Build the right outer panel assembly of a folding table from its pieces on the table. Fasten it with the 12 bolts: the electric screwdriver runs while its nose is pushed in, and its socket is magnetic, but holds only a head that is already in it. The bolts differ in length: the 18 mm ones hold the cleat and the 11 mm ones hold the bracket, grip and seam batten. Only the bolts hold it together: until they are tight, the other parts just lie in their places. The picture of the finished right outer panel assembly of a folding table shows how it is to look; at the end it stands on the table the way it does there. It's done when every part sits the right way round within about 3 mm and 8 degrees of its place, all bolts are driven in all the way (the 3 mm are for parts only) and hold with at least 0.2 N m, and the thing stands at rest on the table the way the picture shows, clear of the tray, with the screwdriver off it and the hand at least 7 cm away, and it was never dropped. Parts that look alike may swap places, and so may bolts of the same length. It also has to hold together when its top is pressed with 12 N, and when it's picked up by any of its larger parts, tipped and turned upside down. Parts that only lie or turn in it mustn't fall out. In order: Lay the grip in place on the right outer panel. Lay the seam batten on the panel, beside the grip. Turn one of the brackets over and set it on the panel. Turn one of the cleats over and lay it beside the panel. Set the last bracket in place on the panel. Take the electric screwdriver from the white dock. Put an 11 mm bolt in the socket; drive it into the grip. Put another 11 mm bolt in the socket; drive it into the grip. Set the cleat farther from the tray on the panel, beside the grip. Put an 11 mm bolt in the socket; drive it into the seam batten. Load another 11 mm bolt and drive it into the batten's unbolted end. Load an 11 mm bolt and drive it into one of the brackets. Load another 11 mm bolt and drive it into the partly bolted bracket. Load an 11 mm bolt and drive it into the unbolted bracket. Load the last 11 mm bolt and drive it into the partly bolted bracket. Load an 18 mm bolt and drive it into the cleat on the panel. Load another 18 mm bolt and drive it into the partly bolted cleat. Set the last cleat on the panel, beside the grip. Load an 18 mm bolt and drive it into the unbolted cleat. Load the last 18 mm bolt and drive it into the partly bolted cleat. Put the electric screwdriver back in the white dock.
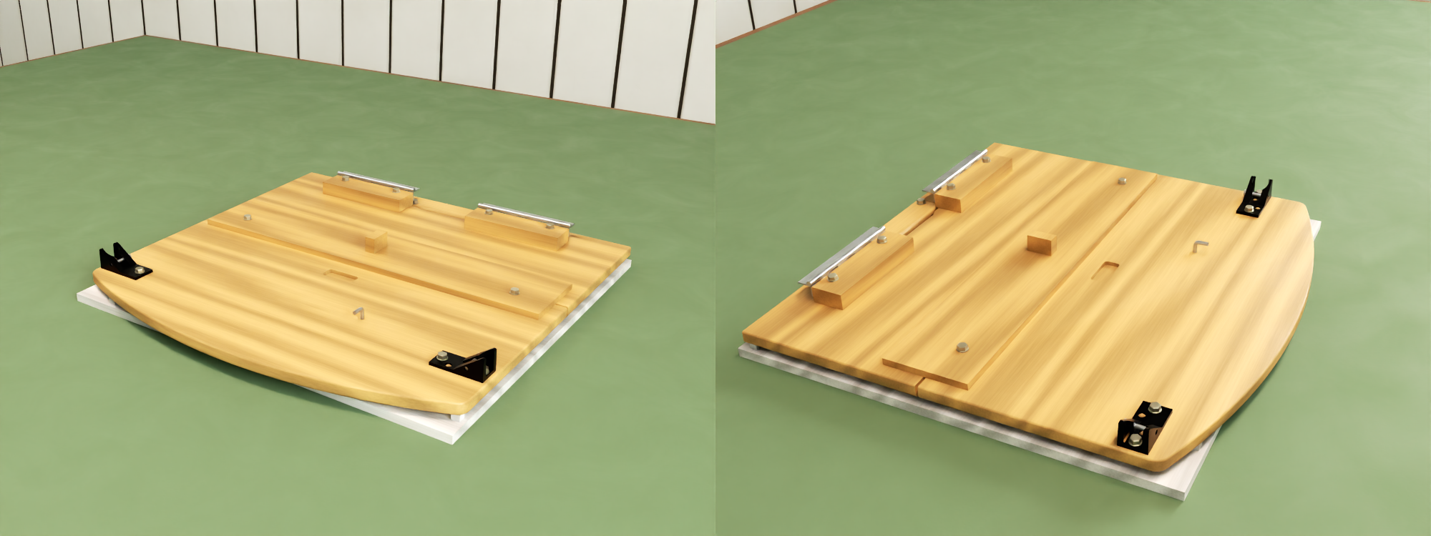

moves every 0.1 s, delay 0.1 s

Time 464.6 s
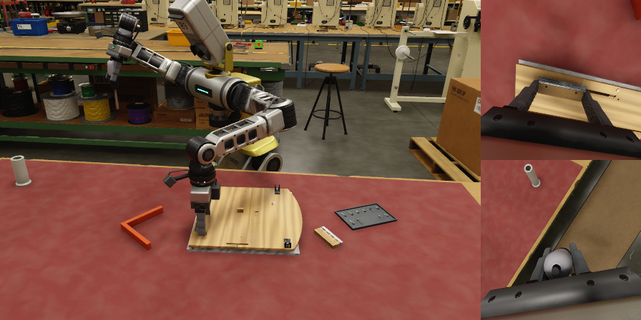C525 R377585617466590474438500578033e374567693 L475650472500600499505501600079e529588520

L500500500500500500510
hold
hold
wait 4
L500498500
L500494500
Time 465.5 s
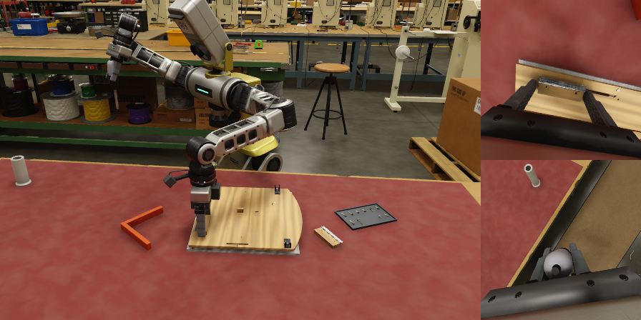C525 R377585617466590474438500578033e374567693 L475650472500600499505501600089e529588520

L500489500
L500482500
L500480499
L500482499
L500488500
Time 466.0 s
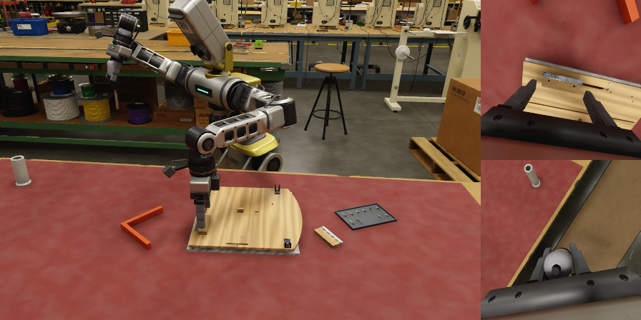C525 R377585617466590474438500578033e374567693 L475642472500600499505501600089e529586520

hold
L500499500
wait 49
L500500501500502500500
L499498504500507500500
L496495508500518500500
